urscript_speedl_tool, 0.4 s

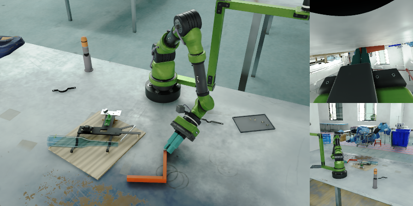R 50 767 747, -63 53 -57, 67 0 -74, 6. Camera 787, 0 60 80, 100 0 0

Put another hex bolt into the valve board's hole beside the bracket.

speedl(in_tool([-0.042, 0.002, -0.027, 0.00, 0.00, 0.00]), a=5)
rq_move(255)
